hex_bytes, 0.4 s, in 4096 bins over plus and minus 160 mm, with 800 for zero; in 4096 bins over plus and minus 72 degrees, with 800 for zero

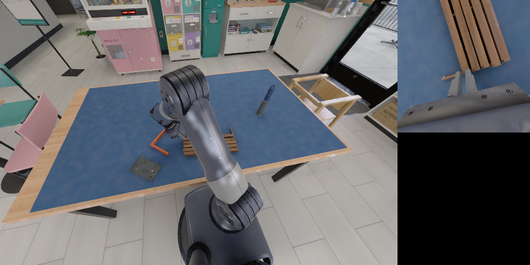R -95 643 452, 39 92 4, 7 1 -100, 11. Base. Camera 687, 0 80 60, 100 0 0

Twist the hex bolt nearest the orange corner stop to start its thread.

8607FE7DC7F16157FDE5E800800800
